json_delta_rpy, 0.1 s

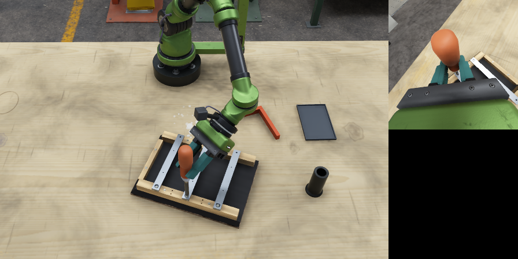R 542 39 169, 50 -63 -60, -79 -61 -1, 29. Camera 1101 52 983, -64 1 -77, 1 100 0

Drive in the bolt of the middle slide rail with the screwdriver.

{"arm": {"position": {"x": 0.2, "y": 0.6, "z": -1.3}, "grip": 0.00}}
